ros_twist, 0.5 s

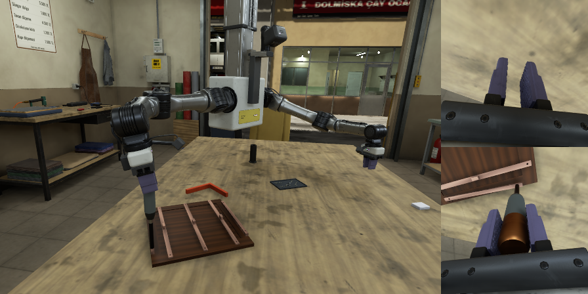R 321 -819 970, 11 17 -98, 82 -57 0, 30. L 663 227 844, 0 0 -100, -83 55 0, 20. Base. Camera 854 -1177 1235, -62 75 -25, 77 64 2

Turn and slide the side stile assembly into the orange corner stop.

right_twist: {linear: {x: 0.000, y: 0.000, z: -0.002}, angular: {x: 0.00, y: 0.00, z: 0.00}}
right_gripper: {position: 0.000}
left_twist: {linear: {x: 0.000, y: 0.000, z: 0.000}, angular: {x: 0.00, y: 0.00, z: 0.00}}
left_gripper: {position: 0.020}
cmd_vel: {linear: {x: 0.000, y: 0.000}, angular: {z: 0.000}}
